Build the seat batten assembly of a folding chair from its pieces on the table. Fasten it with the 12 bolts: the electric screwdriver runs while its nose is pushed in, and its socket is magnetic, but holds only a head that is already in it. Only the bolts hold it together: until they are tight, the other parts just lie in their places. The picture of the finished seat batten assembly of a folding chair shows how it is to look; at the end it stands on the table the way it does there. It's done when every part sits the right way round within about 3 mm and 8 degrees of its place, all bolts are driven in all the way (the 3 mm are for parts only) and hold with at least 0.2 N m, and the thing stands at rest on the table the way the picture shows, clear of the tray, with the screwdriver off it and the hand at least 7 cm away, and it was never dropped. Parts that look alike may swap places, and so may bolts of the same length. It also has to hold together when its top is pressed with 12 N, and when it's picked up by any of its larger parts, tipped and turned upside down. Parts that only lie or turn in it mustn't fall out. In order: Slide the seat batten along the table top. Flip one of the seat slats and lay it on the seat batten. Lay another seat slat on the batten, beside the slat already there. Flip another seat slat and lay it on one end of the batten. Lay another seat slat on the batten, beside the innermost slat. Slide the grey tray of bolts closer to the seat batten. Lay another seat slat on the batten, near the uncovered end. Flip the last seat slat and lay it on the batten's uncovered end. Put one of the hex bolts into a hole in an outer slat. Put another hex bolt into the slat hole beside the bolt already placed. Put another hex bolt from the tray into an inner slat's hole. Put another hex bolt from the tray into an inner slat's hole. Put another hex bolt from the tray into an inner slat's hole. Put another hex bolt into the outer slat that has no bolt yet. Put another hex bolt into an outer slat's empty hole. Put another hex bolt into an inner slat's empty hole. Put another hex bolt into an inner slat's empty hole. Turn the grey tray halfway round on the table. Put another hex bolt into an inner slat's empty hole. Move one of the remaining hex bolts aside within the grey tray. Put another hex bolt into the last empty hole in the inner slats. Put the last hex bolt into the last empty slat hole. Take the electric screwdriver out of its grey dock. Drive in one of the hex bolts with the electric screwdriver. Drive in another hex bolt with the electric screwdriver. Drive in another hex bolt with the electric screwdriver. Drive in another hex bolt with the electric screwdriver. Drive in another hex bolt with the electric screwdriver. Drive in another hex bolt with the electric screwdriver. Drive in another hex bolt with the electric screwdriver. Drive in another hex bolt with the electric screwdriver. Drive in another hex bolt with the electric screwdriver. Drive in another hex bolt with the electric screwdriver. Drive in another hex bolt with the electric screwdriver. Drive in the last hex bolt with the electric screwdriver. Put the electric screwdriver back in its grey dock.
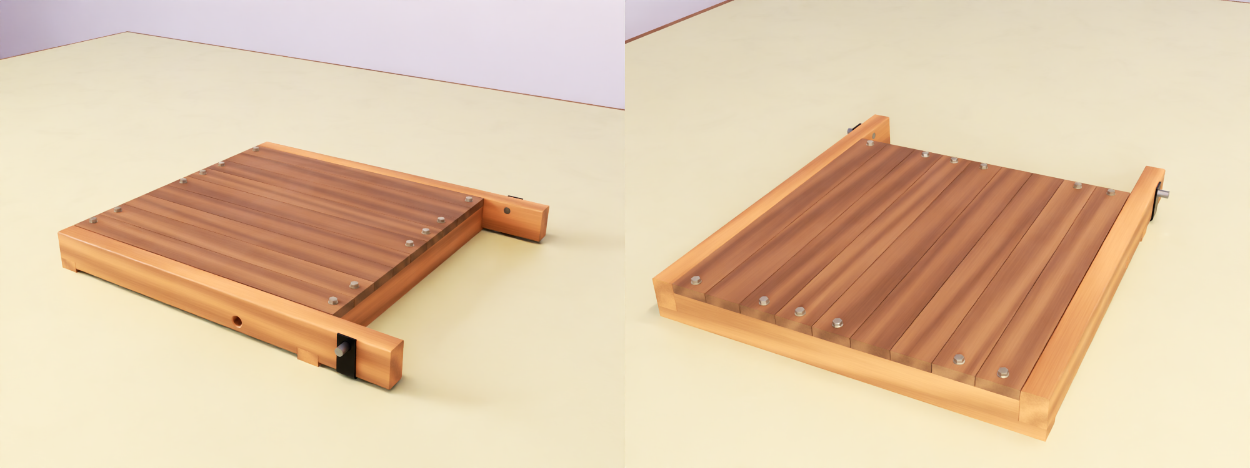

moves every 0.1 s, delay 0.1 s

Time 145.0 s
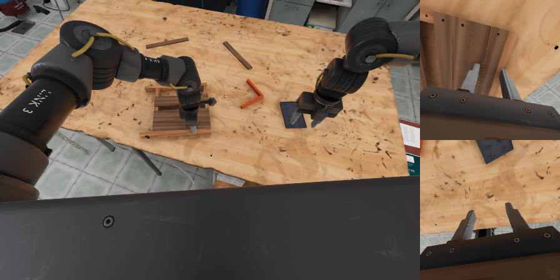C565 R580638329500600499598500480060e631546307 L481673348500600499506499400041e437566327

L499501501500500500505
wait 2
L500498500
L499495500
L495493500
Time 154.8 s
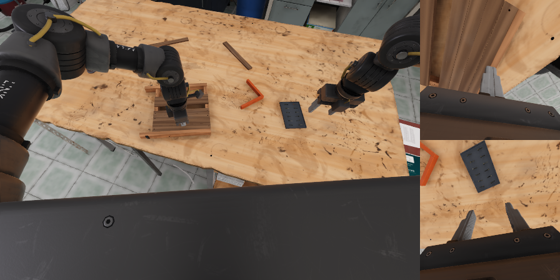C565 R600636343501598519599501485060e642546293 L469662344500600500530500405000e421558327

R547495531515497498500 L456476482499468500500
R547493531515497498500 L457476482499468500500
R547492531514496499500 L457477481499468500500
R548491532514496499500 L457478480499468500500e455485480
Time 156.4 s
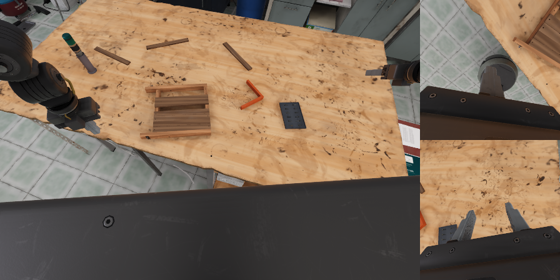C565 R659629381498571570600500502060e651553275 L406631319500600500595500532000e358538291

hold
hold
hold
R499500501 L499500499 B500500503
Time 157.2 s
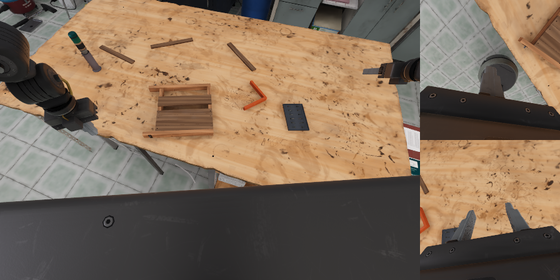C565 R654629385496571570600500505060e647554283 L403630316499600499594501534000e353538284

R461498531500494499500 L478501479500494500500 B500500565
R468499524500495500500 L483500482500495500500 B500500569
R476500518500496500500e488498520 L488499485500496500500 B500500574
R485500512 L493499489 B500500575
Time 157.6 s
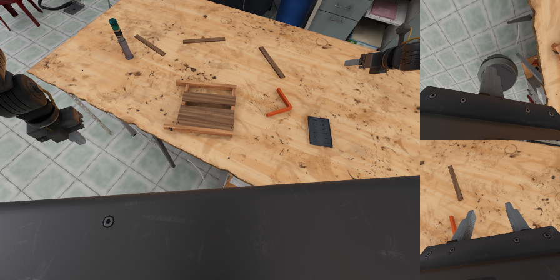C565 R642629396491571570599500513060e645555289 L397631309500600499591500541000e351540278

R492499506 L496500495500499500500 B500500570
R501499498 L500500501500500500500 B500500564
R511500492500501500500 L506499506500502500500 B500500557
R521500485500503500500 L511499510500503500500 B500500544
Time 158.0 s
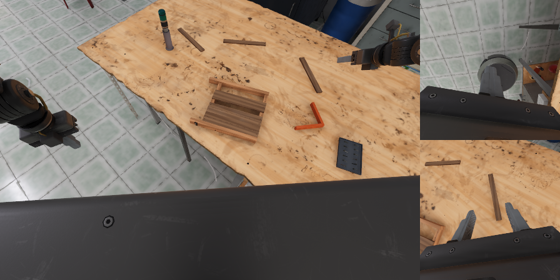C565 R638629398491571570599499514060e642554294 L395631307501600499590500543000e348540273

R529501477500504501500 L515499515500504501500 B500500530
R536501471501506501500 L519499520500506501500 B500500516
R538501468501506500500 L522499522500506500500
R534500470500505500500 L520500519500505500500e517495523
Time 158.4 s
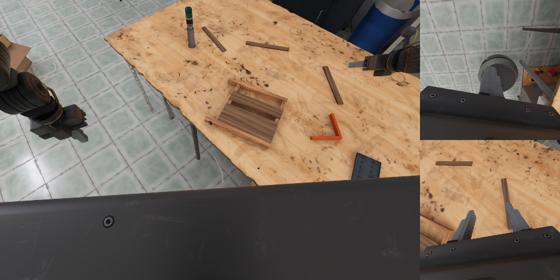C565 R650629389495571570600500507060e649554281 L401631314500600499593500536000e355539286

R524500478500504500500e509498480 L514500513500504500500
R512499488 L506500507
R504498496500501500500 L502500503
L499502500
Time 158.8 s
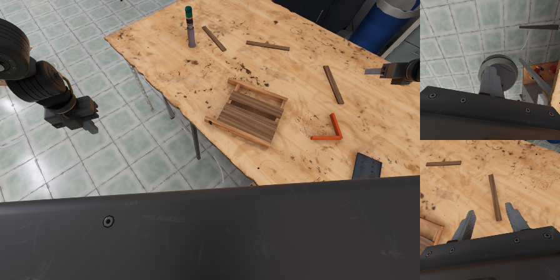C565 R658629381498570571600500503060e651553275 L406630319500600500595500532000e358537291

hold
R500500500
hold
hold
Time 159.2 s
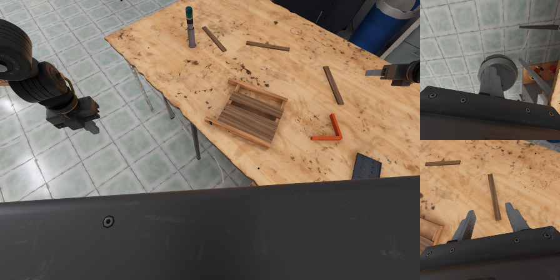C565 R659629381499571570600500502060e651553275 L406631319500600499595500532000e358537291

hold
R499501500 L499502500
R500506500e500506500 L500506500
R501514500e500514500 L500513500
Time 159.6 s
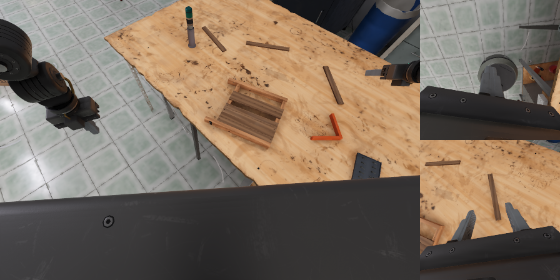C565 R659629381499571570600500502060e651553275 L406631319500600499595500532000e359537291

R500520500e500521499 L500520500
R500525500e500526499 L500525500e500525500
R500530500e500530500 L500530500e500530500
R500533500e500534500 L500533500e500534500
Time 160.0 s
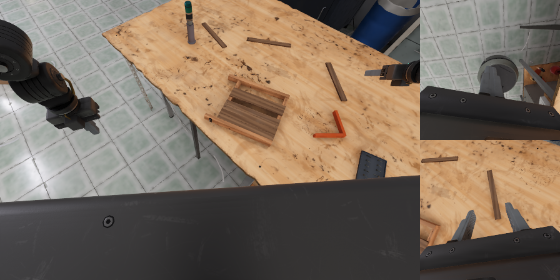C565 R659630381499571570600500502060e651554275 L406631319500600499595500532000e358537291

R499535500e501536499 L500535500e500536499
R500534500e501535499 L500534500e500535499
R500533500e501533500 L500533500e501533498
R500529500e502530500 L500530499e501529498
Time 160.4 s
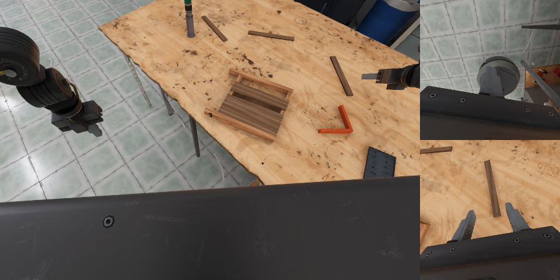C565 R659634381499571570600500502060e651558275 L406635319500600499595500532000e358542292

R499524500e502524500 L500525500e501524498
R500519500e503519500 L500519500e501519498
R500511500 L500511500
hold
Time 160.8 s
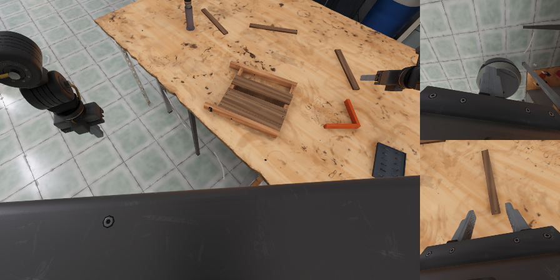C565 R659635381499571570600500502060e651559275 L406636319500600499595500532000e358542292

hold
hold
L500501500
R500501500
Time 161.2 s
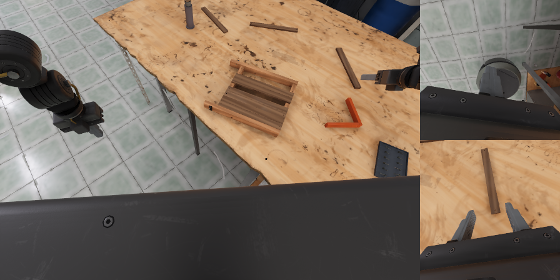C565 R659635381499571570600500502060e651558275 L406636319500600499595500532000e358542292

hold
hold
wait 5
R501504498
R502509496
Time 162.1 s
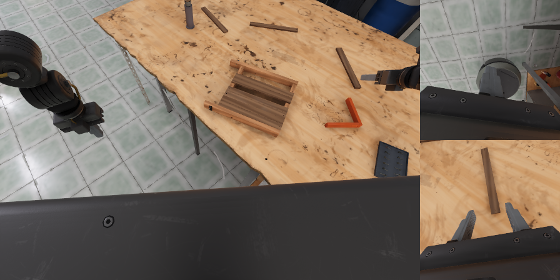C565 R659635381499571570600500502060e651559275 L406636319500600499595500532000e358542292

R503515495
R503517496
R503517496
R502513497501501501500
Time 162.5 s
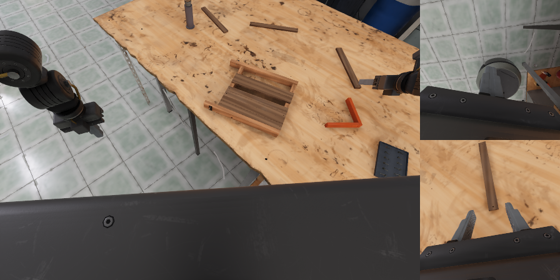C565 R660641379499571570600500502060e650561275 L406636319500600499595500532000e358542292

R501507498
R501502499500500500500
hold
hold
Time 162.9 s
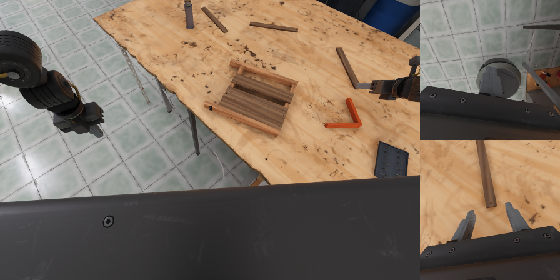C565 R660644378499571571600500502060e650562276 L406636319500600499595500532000e358542292

hold
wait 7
R500501504500500500493
R499504512
R498509522500500500483
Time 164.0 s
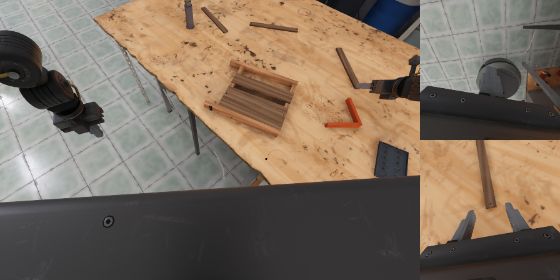C565 R660644380499571571600500502057e649563278 L406636319500600499595500532000e358542292

R498515530
R498516529
R499513518
R501507506
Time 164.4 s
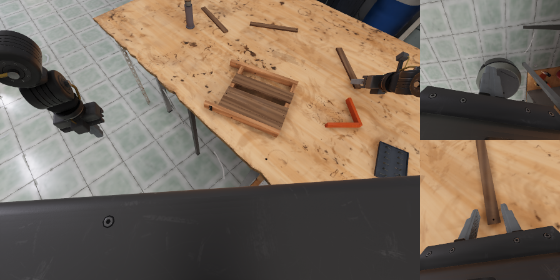C565 R660650390498571570600501502043e642570289 L406637319500600499595500532000e358542292

hold
R500500500
hold
hold
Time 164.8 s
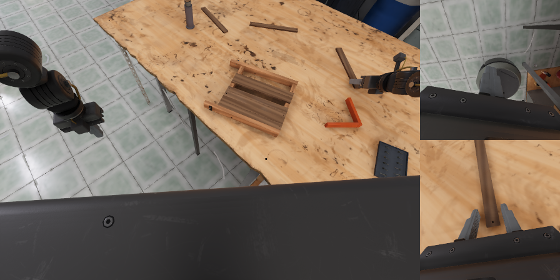C565 R660651391499571571600500502043e641570290 L406636319500600499595500532000e358542292

hold
R500501499
R501502500
R501504500
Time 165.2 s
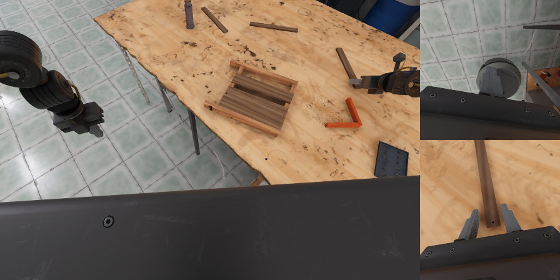C565 R660651391499571571600500502043e641571290 L406636319500600499595500532000e358542292

R500505500
R500506499
R500500500
hold
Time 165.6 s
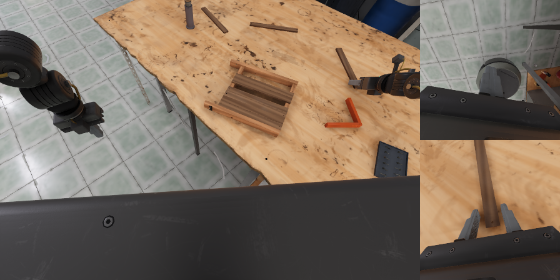C565 R660652391499571571600500502043e641572291 L406636319500600500595500532000e359542292

hold
hold
hold
hold
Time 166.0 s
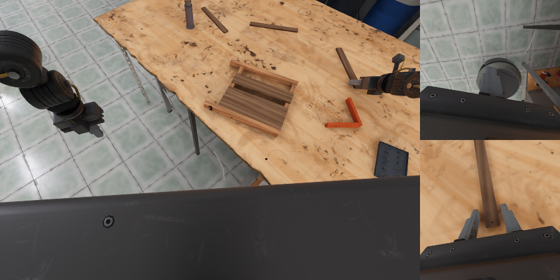C565 R660652391499571571600500502043e640571290 L406636319500600499595500532000e358542292

hold
R500499499
R500499499500500500472
hold
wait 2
